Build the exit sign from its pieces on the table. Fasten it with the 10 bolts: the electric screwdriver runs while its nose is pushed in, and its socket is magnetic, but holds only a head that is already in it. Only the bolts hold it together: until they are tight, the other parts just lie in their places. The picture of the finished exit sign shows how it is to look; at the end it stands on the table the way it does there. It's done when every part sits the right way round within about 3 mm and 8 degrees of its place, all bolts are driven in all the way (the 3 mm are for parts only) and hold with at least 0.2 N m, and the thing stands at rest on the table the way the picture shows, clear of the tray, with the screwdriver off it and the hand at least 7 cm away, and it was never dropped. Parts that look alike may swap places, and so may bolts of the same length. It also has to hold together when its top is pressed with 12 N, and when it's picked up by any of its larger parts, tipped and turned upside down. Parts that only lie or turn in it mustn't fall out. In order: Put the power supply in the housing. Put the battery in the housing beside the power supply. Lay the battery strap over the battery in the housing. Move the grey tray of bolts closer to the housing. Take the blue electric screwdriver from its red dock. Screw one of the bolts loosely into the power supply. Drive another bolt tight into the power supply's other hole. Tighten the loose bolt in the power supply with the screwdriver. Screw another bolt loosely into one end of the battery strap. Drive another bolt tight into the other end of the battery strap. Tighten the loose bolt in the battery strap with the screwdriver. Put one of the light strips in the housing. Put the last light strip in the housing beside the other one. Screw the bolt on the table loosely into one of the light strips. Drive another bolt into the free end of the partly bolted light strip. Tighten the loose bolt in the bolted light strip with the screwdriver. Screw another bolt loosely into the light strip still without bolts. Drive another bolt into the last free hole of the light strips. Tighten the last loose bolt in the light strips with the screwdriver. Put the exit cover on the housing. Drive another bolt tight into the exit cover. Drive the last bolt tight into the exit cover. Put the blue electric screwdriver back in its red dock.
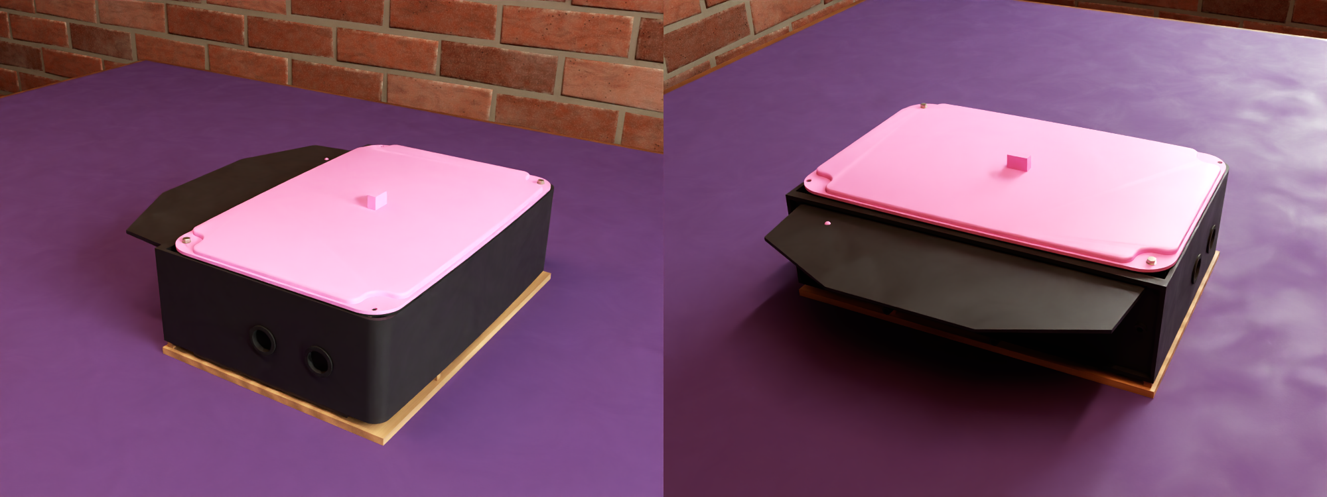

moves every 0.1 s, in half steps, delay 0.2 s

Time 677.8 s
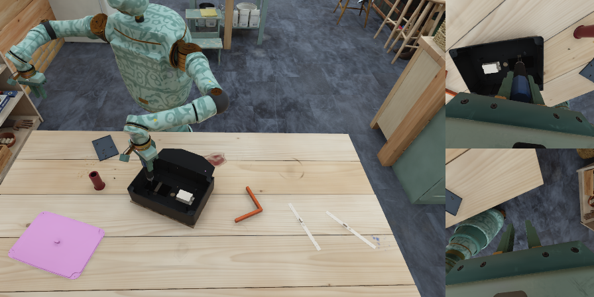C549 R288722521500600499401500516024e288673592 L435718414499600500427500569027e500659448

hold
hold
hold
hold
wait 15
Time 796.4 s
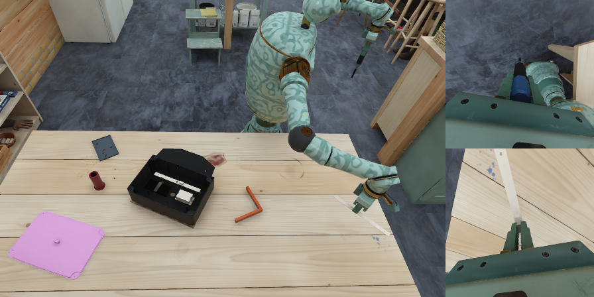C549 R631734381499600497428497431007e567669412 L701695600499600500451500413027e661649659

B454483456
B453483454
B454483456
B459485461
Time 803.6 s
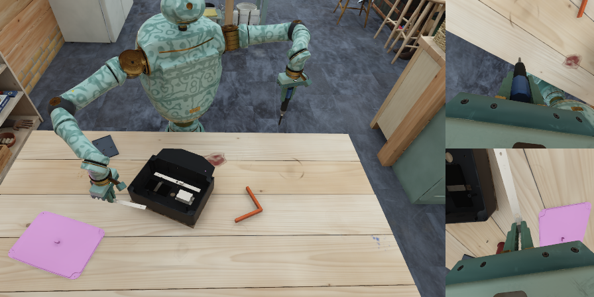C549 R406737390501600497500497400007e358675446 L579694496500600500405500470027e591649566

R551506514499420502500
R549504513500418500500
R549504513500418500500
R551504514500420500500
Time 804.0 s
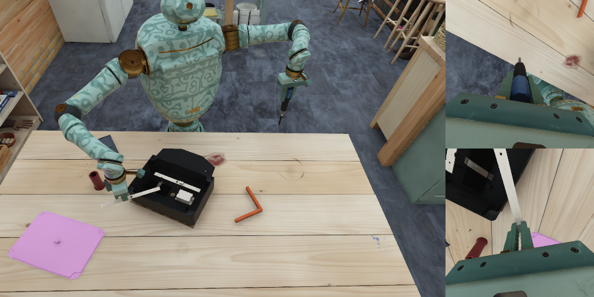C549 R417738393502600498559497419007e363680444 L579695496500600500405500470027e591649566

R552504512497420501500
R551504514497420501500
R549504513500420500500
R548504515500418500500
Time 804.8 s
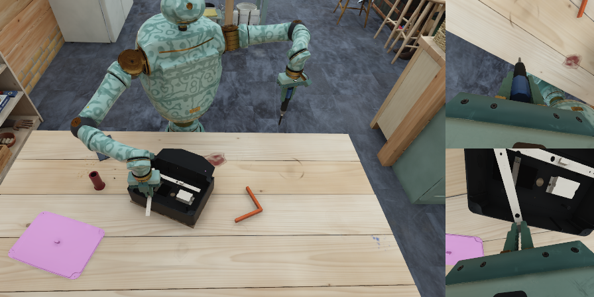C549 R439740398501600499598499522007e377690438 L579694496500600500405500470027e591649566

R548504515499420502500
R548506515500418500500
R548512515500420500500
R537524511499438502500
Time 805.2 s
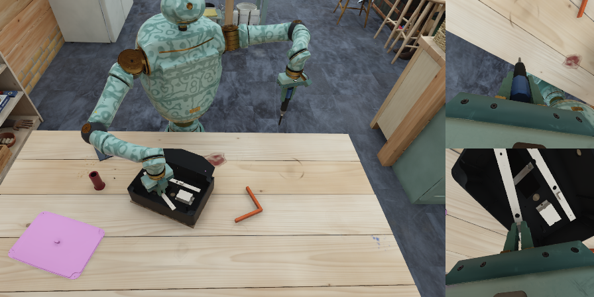C549 R452741401500600500560500580007e387695436 L579694496500600500405500470027e591649566

R519538507499464502500
R507532504500486500500
hold
hold
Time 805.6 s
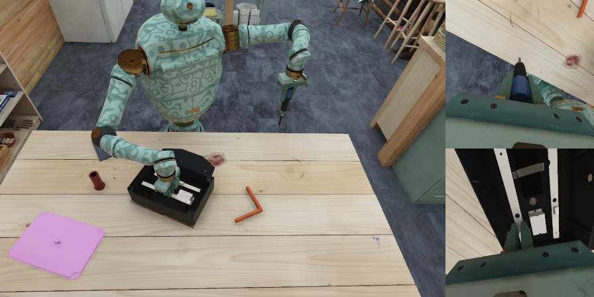C549 R456748403499600500540501592007e392700437 L579695496500600500405500470027e591649566

R497498501
hold
R499498502500498500500
hold
hold
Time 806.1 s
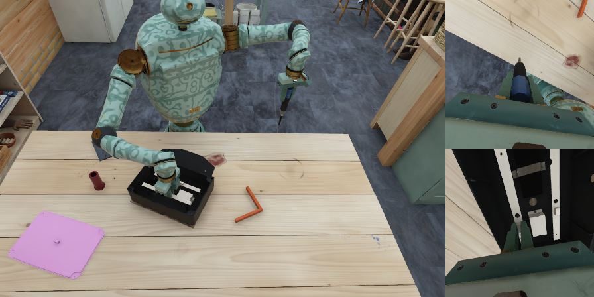C549 R456748403499600500539501592007e392700437 L579695496500600500405500470027e591649566

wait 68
R498504499
R497516501
R499526502499500502500
R499530502
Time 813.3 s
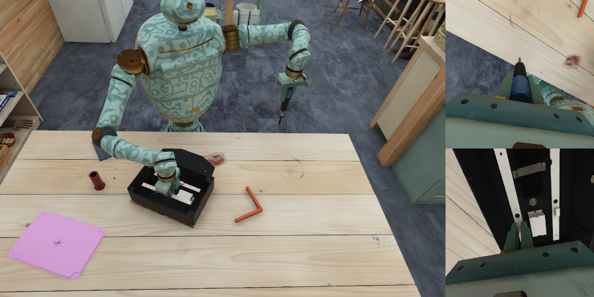C549 R456749403499600500539501592007e392701438 L579695496500600500405500470027e591649566

R499528502497500501500
R499522502
R497516501
R498510499
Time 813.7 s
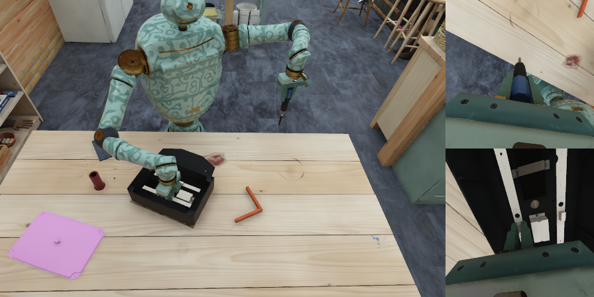C549 R456755403498600499539502592007e393703439 L579695496500600500405500470027e591649566

R498506499
hold
hold
hold
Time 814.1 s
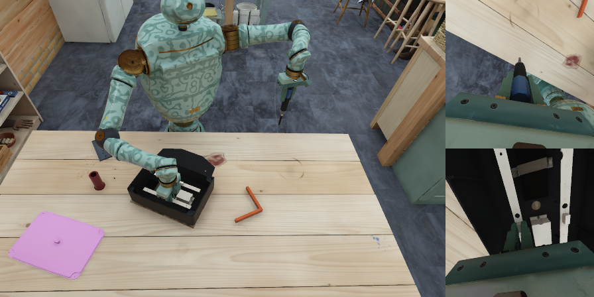C549 R455757403498600498539502592007e393704440 L579695496500600500405500470027e591649566

hold
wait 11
R500502500500500500517
hold
hold
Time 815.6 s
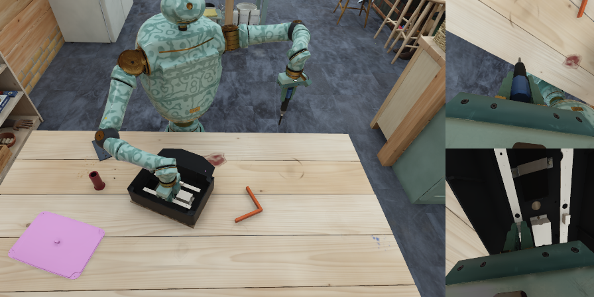C549 R456757403498600499539502592024e393704440 L579695496500600500405500470027e591649566

hold
R499496502
R499486502
R499476502
R499460502
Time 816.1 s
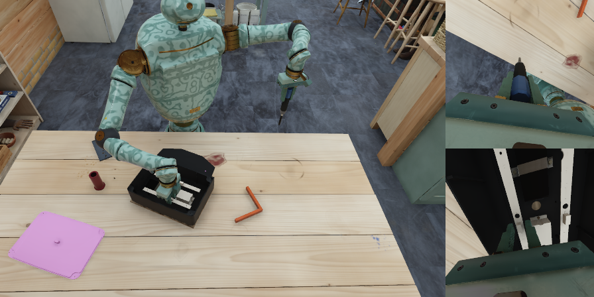C549 R456757403498600499539502592024e393704439 L579695496500600500405500470027e591649566

R500446500
R500436500
R499430502
R500440500
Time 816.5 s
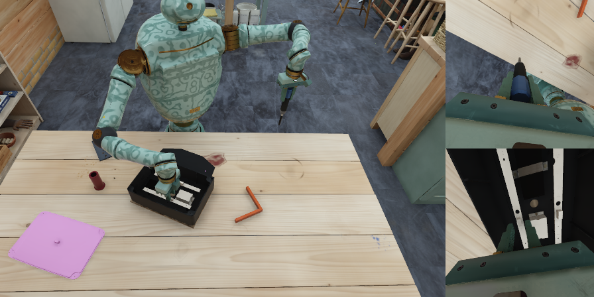C549 R456745403498600498539502592024e391698436 L579695496500600500405500470027e591649566

R498456499
R500474500
hold
hold
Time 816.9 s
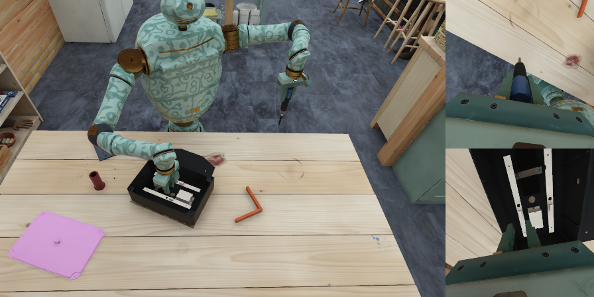C549 R456735403498600498539502592024e391693434 L579695496500600500405500470027e591649566

hold
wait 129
B500500496
B500500489
B500501480
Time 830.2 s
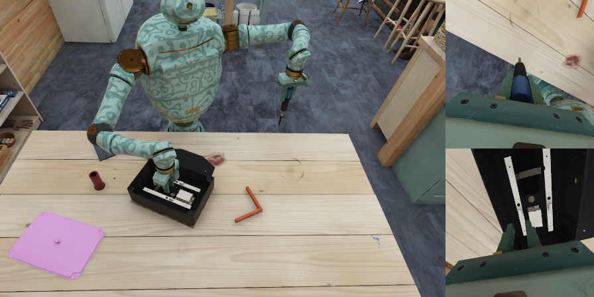C549 R455735403498600498539502592024e391693434 L579695495500600500404500471027e591649566

B500502471
B500502462
B500502453
B500502446
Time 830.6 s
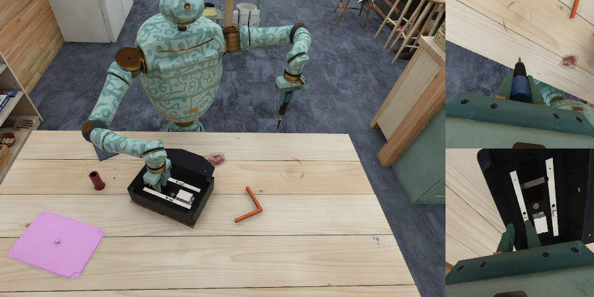C549 R443735403498600499547502588024e382693440 L574695485500600500402500479027e593649554

B500503439
B500503434
B500503429
B499503425
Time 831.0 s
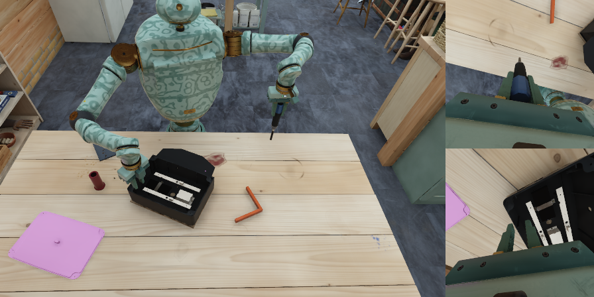C549 R414735409498600499565502576024e364693455 L560695462500600500400500500027e592649529

B499503422
B500504420
B500504420
B500504420
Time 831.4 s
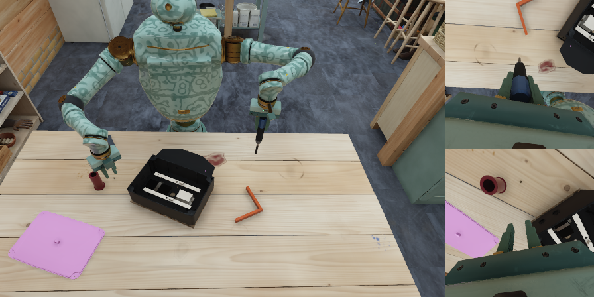C549 R383735424498600500581502559024e346693480 L537694440500600500403500524027e585649498

B500504421
B500503424
B500503428
B500503433
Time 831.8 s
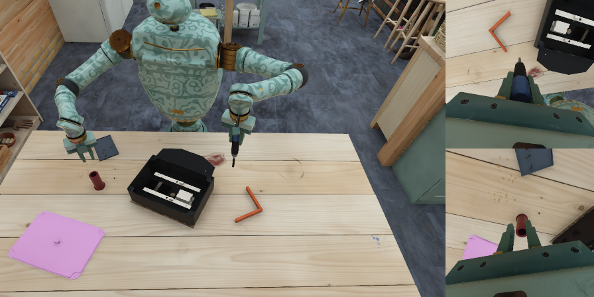C549 R357735445498600500592502538024e334693509 L510695424500600500411500546027e570649469

B500503438
B500503445
B500502452
B500501460
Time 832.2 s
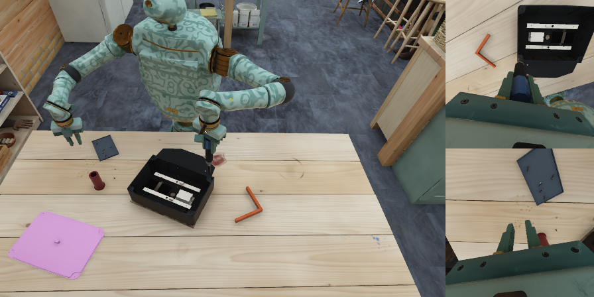C549 R341735464498600501598502521024e330693533 L488695416500600500421500561027e554649448

B500501468
B500501477
B500501487
hold
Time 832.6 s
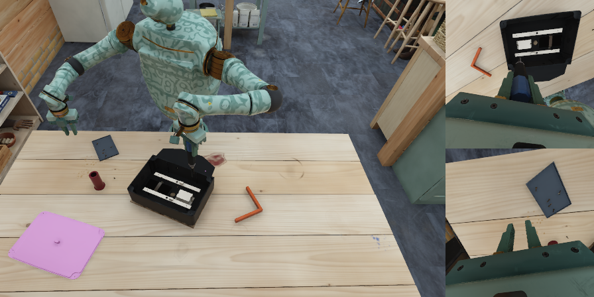C549 R334735475498600501599502512024e329693546 L476694414500600500427500568027e544649439

hold
hold
hold
hold
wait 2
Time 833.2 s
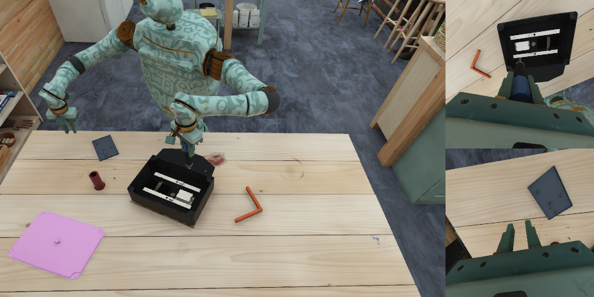C549 R334735475498600501599502512024e329693547 L476695414500600500427500568027e543649438

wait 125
R502500501500502500500
R509502495499520502500
R518504486498542504503
R526508479498562504500
R529512477496578505494
R529512477495584506500
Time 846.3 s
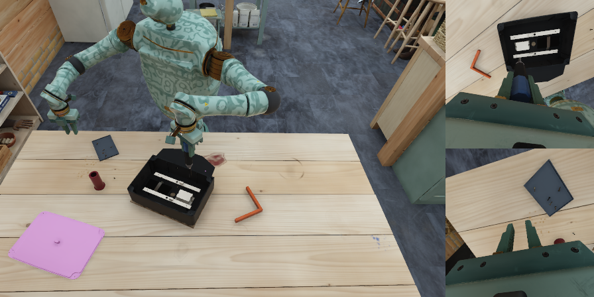C549 R337737472496600501598504482027e330692544 L476695414500600500427500568027e543649438

R531512477496586505500
R531510477494586504500
R530510479491584505500
R528510478490586506500e513506473
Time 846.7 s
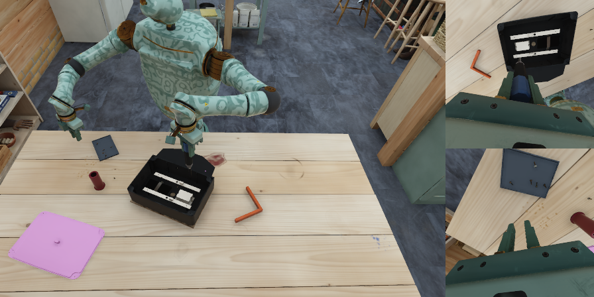C549 R344740467493600501567505426021e331692538 L476695414500600500427500568027e543649438

R531510477491586505497
R530510475489586504507
R528508476488584505500
R528510478487584505500
